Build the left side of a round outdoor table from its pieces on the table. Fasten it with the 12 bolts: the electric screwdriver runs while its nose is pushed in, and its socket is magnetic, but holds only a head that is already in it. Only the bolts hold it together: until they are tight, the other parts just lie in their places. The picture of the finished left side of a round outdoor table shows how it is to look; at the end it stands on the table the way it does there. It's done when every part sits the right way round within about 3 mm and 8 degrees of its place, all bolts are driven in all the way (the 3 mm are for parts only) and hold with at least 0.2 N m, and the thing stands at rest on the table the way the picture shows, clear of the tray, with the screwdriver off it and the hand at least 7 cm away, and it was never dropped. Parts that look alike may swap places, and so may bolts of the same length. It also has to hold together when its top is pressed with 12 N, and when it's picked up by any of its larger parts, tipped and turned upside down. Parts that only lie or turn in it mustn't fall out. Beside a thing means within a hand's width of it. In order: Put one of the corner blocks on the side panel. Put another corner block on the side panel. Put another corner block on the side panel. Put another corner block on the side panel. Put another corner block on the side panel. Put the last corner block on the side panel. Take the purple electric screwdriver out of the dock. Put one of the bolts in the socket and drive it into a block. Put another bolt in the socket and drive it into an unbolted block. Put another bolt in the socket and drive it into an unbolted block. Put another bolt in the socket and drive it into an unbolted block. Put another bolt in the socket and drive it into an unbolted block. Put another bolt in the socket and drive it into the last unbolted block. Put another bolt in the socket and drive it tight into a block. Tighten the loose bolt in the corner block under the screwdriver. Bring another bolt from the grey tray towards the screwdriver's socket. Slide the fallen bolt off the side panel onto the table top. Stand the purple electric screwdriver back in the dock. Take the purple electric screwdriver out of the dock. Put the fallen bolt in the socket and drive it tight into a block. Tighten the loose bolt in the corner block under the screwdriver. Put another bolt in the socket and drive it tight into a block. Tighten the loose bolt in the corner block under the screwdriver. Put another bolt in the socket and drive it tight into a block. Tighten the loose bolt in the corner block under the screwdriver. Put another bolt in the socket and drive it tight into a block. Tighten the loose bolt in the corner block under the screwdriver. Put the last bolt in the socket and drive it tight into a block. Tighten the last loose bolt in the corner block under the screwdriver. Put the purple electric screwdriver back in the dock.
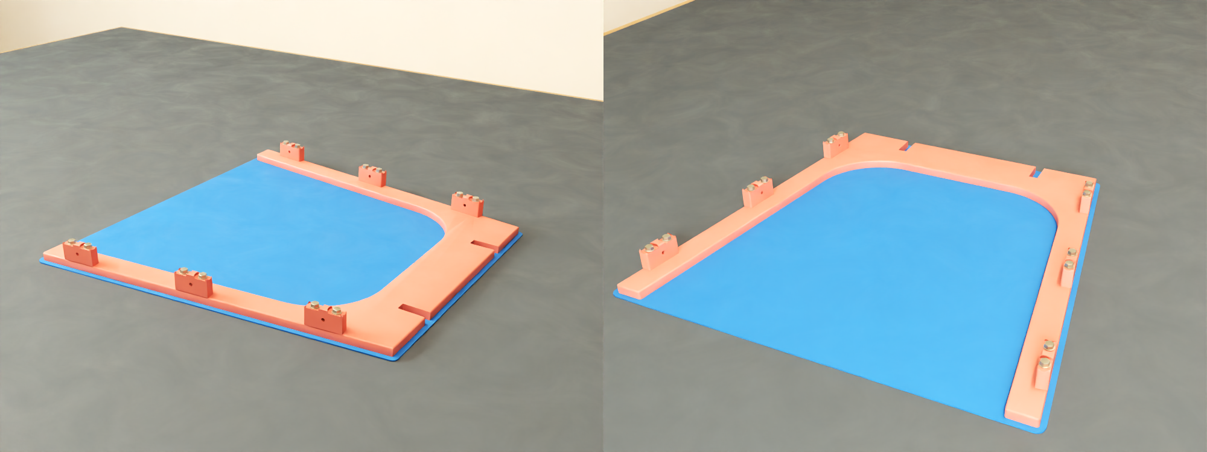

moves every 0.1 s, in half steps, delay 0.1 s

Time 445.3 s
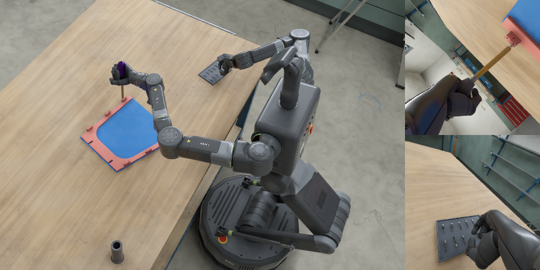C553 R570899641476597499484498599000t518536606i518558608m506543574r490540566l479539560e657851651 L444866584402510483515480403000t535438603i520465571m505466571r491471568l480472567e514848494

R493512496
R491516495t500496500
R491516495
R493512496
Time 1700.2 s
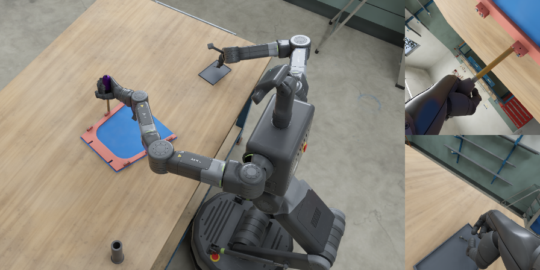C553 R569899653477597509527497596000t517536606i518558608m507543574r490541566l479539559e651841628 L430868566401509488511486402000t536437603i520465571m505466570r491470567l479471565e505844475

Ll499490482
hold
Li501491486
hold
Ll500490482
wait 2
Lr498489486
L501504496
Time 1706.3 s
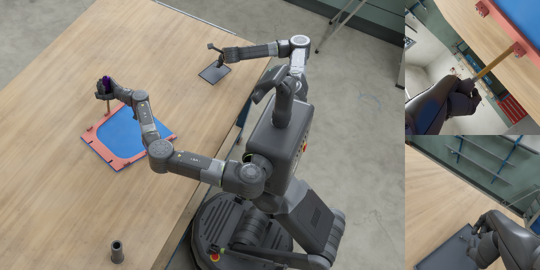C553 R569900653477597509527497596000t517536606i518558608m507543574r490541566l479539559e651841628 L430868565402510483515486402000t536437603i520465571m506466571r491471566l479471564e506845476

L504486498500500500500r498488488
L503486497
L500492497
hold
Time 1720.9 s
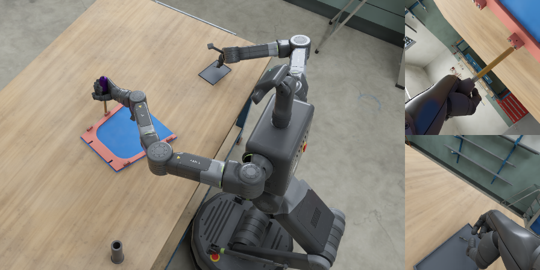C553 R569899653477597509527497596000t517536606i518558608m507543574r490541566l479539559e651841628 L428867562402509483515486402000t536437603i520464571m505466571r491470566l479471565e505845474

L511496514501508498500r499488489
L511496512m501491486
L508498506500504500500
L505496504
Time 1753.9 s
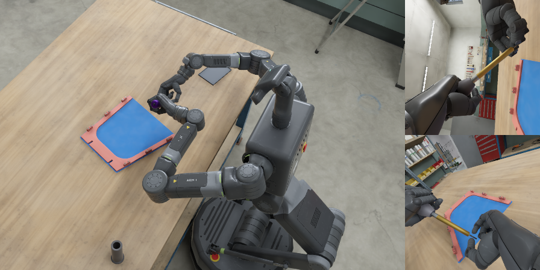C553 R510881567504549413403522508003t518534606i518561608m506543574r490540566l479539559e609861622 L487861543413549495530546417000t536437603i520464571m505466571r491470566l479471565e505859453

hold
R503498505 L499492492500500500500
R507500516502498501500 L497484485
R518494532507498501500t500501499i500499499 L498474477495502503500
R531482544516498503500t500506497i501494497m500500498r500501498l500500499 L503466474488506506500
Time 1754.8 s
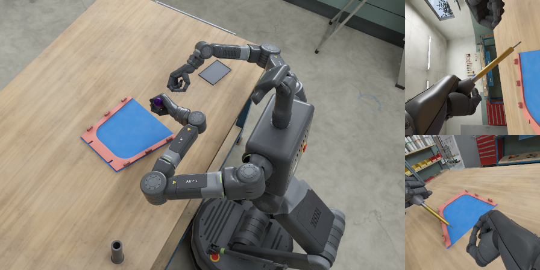C553 R521876581503565424402516510000t519542603i519553604m506543571r490540563l479540557e619855627 L489855538407537496517532407000t536437603i520464571m505466571r491470566l479471565e503853448

R580446563542494509500t499494503i499505504m500500502r500500502l500500502 L537500502456524526500
R579444562542494509500t499494503m500500505r500500504l500500502 L536502503456522526500
R574446555539496509500i499505503r500501504 L534504502460522524500
R565454547533496507500i499502501r500500502l500500502 L530508501464520519500e495470506
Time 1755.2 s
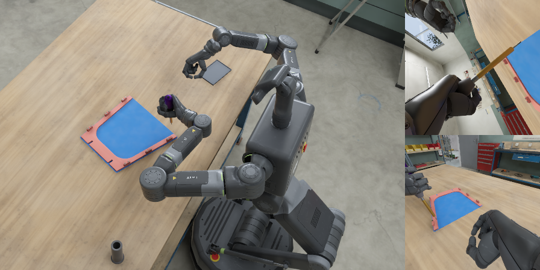C553 R536866595500584446401507511000t518538606i519557607m506543573r490540565l479540558e635845630 L496855540402518502498503400000t536437603i520464571m505466571r491470566l479471565e501847448

R551464536527496504500e548466498 L522516502473514514500r499488490
R537474528522496502500 L514524501485508509500l499490482
R525482517514498501500l500499500 L506524499493504502500
R516488508509500502500 L503518497m501491486
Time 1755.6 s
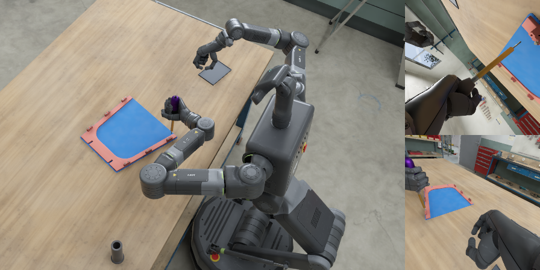C553 R546860603498592462400502509000t518536606i518558608m506543574r490540566l479540560e645838629 L500858541401509509490486401000t536437603i520464571m505466571r491470566l479471565e501843449

R510490503506500502500 L500510497
R507492501 L501504498
R504496501 L501502498l500490482
hold
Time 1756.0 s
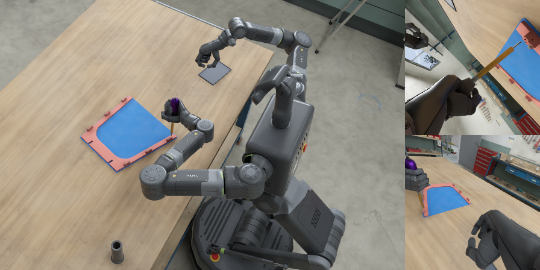C553 R548859604497594465400500509000t518536607i518558608m506543574r490540566l478539559e648836629 L500861541401510509489486402000t536437603i520464571m506466571r491470566l479471565e501845449

Lm500491486
hold
hold
Lm499491486
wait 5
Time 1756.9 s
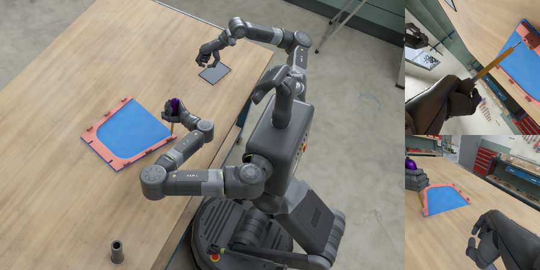C553 R548859604497594465400500509000t518536607i518558608m506543574r490540566l478539559e648836629 L500861541401510509489486402000t536437603i520464571m505466571r491470566l479471565e501845449

hold
hold
hold
Lr498488490
hold
Ll500490481
Lm500491486
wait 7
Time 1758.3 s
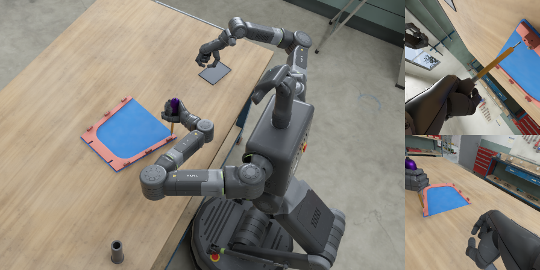C553 R548859604497594465400500509000t518536607i518558608m506543574r490540566l478539559e648836629 L500861541401510509489486402000t536437603i520464571m505466571r491470566l479471564e501845449

hold
hold
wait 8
L502498494i502492485m501491486
L502498491l501490482
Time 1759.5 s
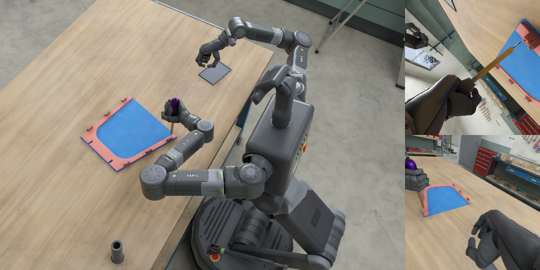C553 R548859604497594465400500509000t518536607i518558608m506543574r490540566l478539559e648836629 L500861541401510509489486402000t536437603i520464571m505466571r491470566l479471564e501845449

hold
L501498496
L500500497
L500502497m500491486
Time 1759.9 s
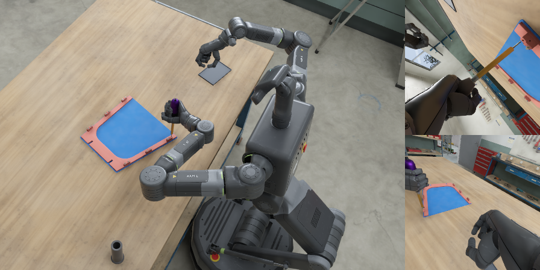C553 R548859604497594465400500509000t518536607i518558608m506543574r490540566l478539559e648836629 L500861540401510509489486402000t536437603i520464571m506466571r491470566l479471565e501846449

L500504497
L501504498i501492485
L503504497m499491486l500490482
L503502497
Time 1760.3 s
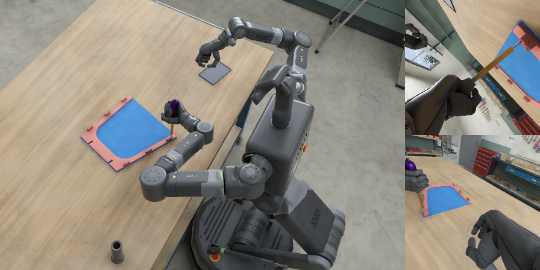C553 R548859604497594465400500509000t518536607i518558608m506543574r490540566l478539559e648836629 L500862540401510509490486402000t536437603i520464571m506466571r491470566l479471565e501846448

L501504496
L500506497
L500496497r499488489
hold
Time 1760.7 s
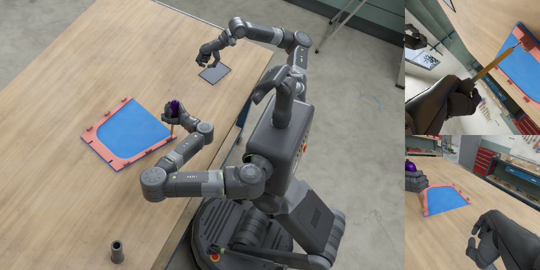C553 R548859604497594465400500509000t518536607i518558608m506543574r490540566l478539559e648836629 L500863540401510509489486402000t536437603i520464571m505466571r491470566l479471565e501847448

hold
Lr499488490l499490482
hold
hold
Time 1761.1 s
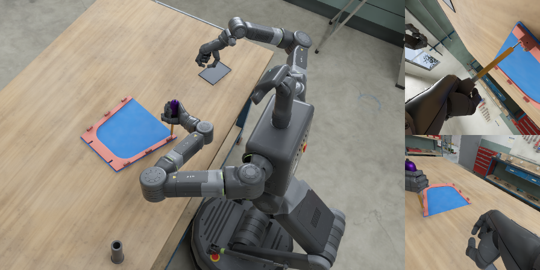C553 R548859604497593465400500509000t518536607i518558608m506543574r490540566l478539559e648836629 L500863540401510509489486402000t536437603i520464571m505466571r491470566l479471565e501847448

hold
L501498498500500500500m500491486
hold
L500498497l500490482
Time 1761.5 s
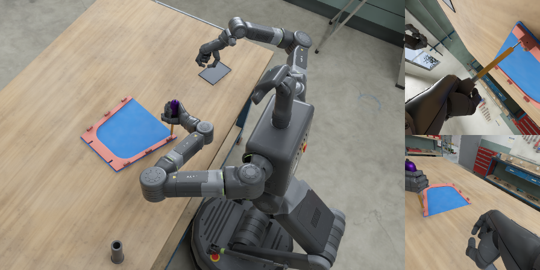C553 R548859604497594465400500509000t518536607i518558608m506543574r490540566l478539559e648836629 L500863540401510509489486402000t536437603i520464571m505466571r491470566l479471565e501847448

hold
Lr498488490
L501498496
L502496494
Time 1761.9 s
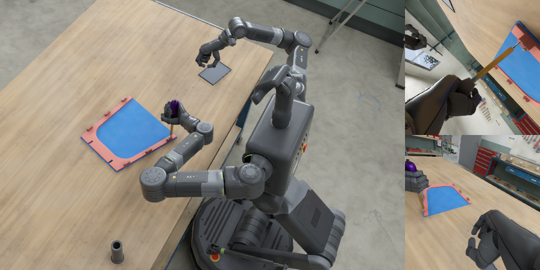C553 R548859604497594465400500509000t518536607i518558608m506543574r490540566l478539559e648836629 L500863540401510509490486402000t536437603i520464571m505466571r491470566l479471565e501847448

L504496495
L505496497
hold
L503498500
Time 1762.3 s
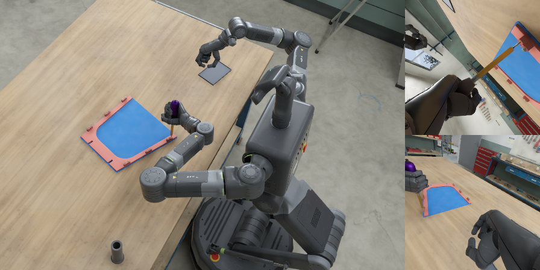C553 R548859604497594465400500509000t518536607i518558608m506543574r490540566l478539559e648836629 L500863539401510509489486402000t536437603i520464571m505466571r491470566l479471565e501847448

L502498501
L499496502
L500496500
L500496500
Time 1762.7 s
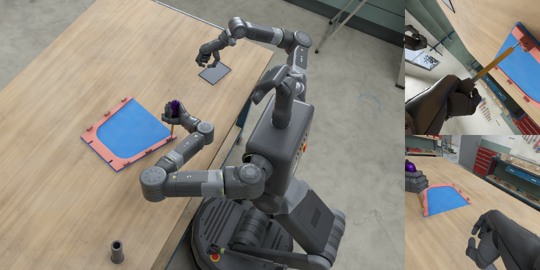C553 R548859604497594465400500509000t518536607i518558608m506543574r490540566l478539559e648836629 L500863540401509509490485402000t536437603i520464571m505466571r491470566l479471565e501847449

L500498497
L501498496m501491486
hold
hold
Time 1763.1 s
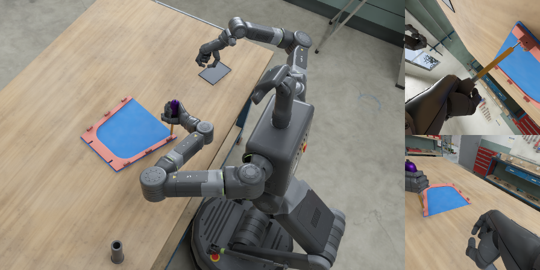C553 R548859604497594465400500509000t518536607i518558608m506543574r490540566l478539559e648836629 L500863540401509509490485402000t536437603i520464571m505466571r491470566l479471565e501847448

hold
hold
Lm500491486
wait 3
L501498496
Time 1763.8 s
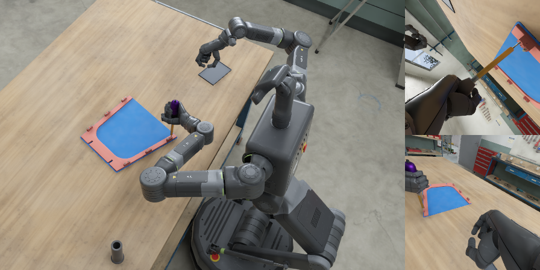C553 R548859604497594465400500509000t518536607i518558608m506543574r490540566l478539559e648836629 L500863540401510509490486402000t536437603i520464571m506466571r491470566l479471565e501847448

L501500496m499491486
L503502497
L501504498
L500504497
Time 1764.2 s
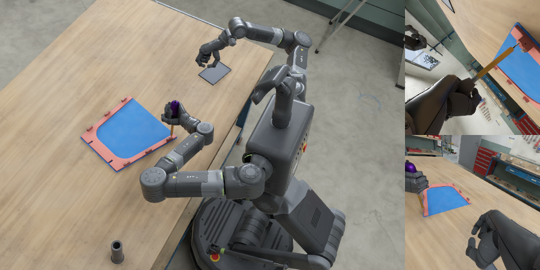C553 R548859604497594465400500509000t518536607i518558608m506543574r490540566l478539559e648836629 L500864540401510509489486402000t536437603i520464571m505466571r491470566l479471565e501847448

L500504497
L500504497
L501504498l501490481
L501504498
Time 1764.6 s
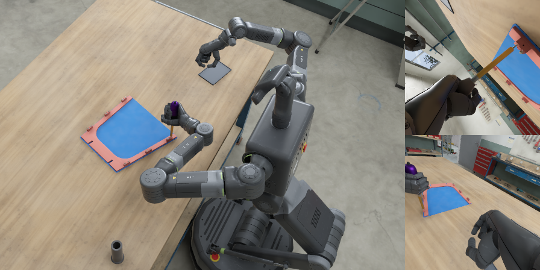C553 R548859604497594465400500509000t518536607i518558608m506543574r490540566l478539559e648836629 L500865540401510509490486402000t536437603i520464571m505466571r491470566l479471565e502848448

L501502498
L501502498
hold
L501500498m500491486
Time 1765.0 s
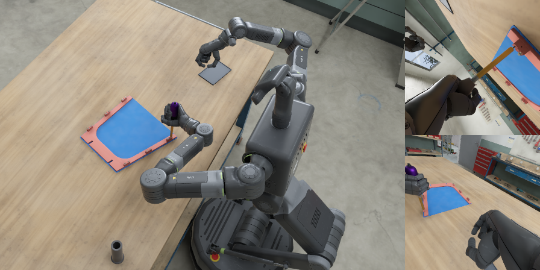C553 R548859604497594465400500509000t518536607i518558608m506543574r490540566l478539559e648836629 L500866540401510509490486402000t536437603i520464571m505466571r491470566l479471565e502849448

L500500497l500490482
L500502497
L500504497
L501496498
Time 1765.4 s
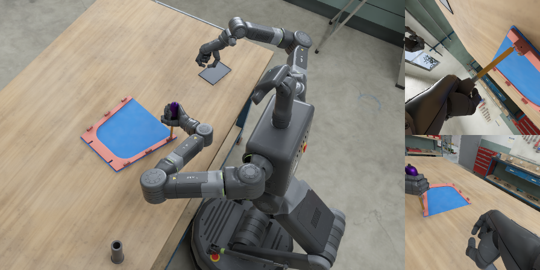C553 R548859604497594465400500509000t518536607i518558608m506543574r490540566l478539559e648836629 L500867540401510509489486402000t536437603i520464571m505466571r491470566l479471565e502849448

hold
hold
hold
hold
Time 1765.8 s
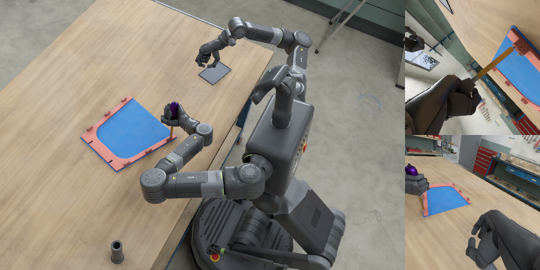C553 R548859604497593465400500509000t518536607i518558608m506543574r490540566l478539559e648836629 L500866540401510509489485402000t536437603i520464571m505466571r491470566l479471565e502849448

hold
hold
L500498497l499490482
L500504497502500501500
L501508496m501491486
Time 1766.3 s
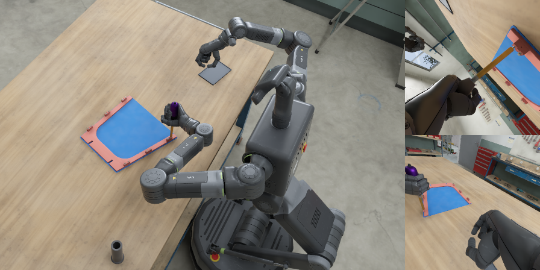C553 R548859604497594465400500509000t518536607i518558608m506543574r490540566l478539559e648836629 L500866540401510509489485402000t536437603i520464571m505466571r491470566l479471565e502849448

L501510496i502492485
L498510496499500502500
L497510497r499488489
hold
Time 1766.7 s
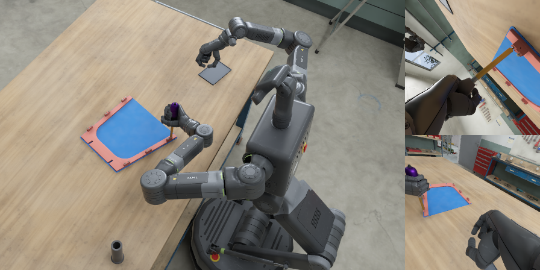C553 R548859604497594465400500509000t518536607i518558608m506543574r490540566l478539559e648836629 L500867540401509510489486402000t536437603i520464571m506466571r491470566l478471565e502850448

L498508496500498503500m500491486l500490482
Lr499488490
L499506494
L499506494
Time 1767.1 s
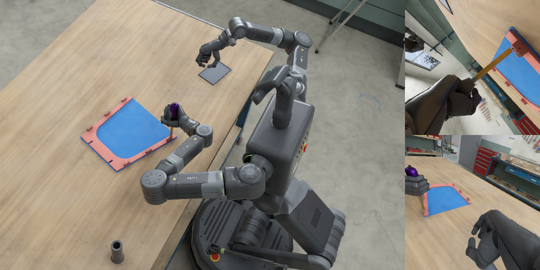C553 R548859604497594465400500509000t518536607i518558608m506543574r490540566l478539559e648836629 L500868540401509509489486402000t536437603i520465571m506466571r491470566l479471564e502850448

hold
L501506496i501492485
hold
Lm499491486
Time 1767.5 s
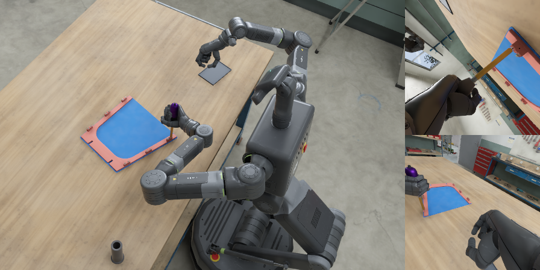C553 R548859604497594465400500509000t518536607i518558608m506543574r490540566l478539559e648836629 L500868540401509509490486401000t536437603i520464571m506466571r491470566l479471565e502850447

L501506498
hold
hold
hold
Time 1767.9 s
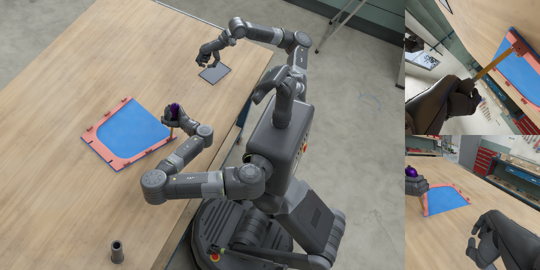C553 R548859604497594465400500509000t518536607i518558608m506543574r490540566l478539559e648836629 L500868540401509509490486402000t536437603i520464571m505466571r491470566l479471564e502850448

Lr498488490
L498504499
Lm500491486
hold
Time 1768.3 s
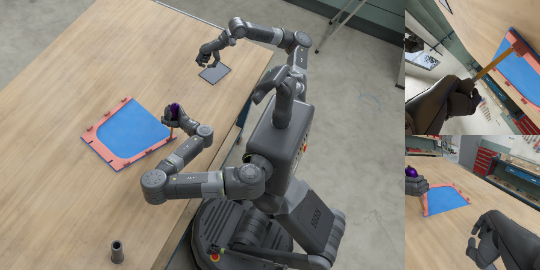C553 R548859604497594465400500509000t518536607i518558608m506543574r490540566l478539559e648836629 L500868540401509509490486402000t536437603i520464571m505466571r491470566l479471565e502850448

L498506496
Ll501490481
L501506496
hold
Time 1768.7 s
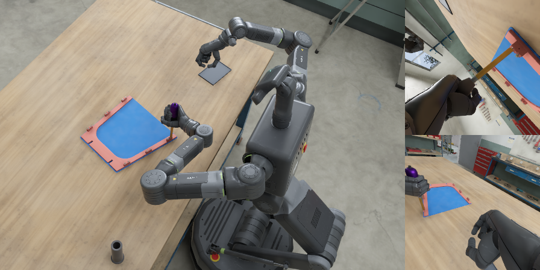C553 R548859604497594465400500509000t518536607i518558608m506543574r490540566l478539559e648836629 L500868540401509509489486402000t536437603i520464571m505466571r491470566l479471564e502850448

hold
hold
hold
Lm501491486
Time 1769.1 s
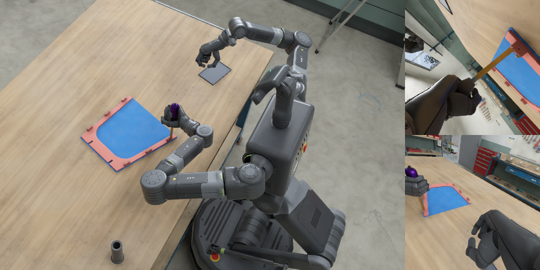C553 R548859604497594465400500509000t518536607i518558608m506543574r490540566l478539559e648836629 L500868540401509509490486402000t536437603i520464571m505466571r491470566l479471564e502851448

hold
hold
Ll500490482
hold
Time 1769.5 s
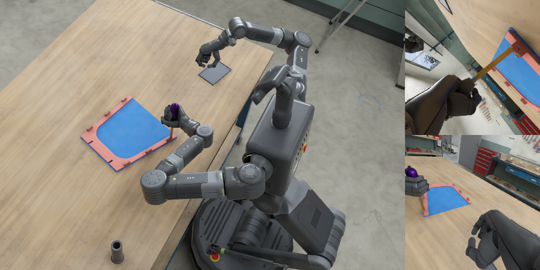C553 R548859604497594465400500509000t518536607i518558608m506543574r490540566l478539559e648836629 L500868540401509509490486402000t536437603i520464571m506466571r491470566l479471564e502851448

Lm500491486
hold
hold
Lr499488490
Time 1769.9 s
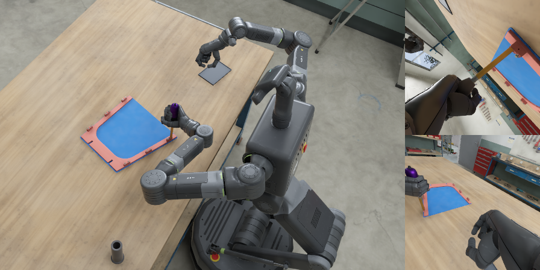C553 R548859604497594465400500509000t518536607i518558608m506543574r490540566l478539559e648836629 L500868540401509509490486402000t536437603i520464571m506466571r491470566l479471565e502851448

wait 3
Lm499491486
L499506494
L499508494
Ll499490482
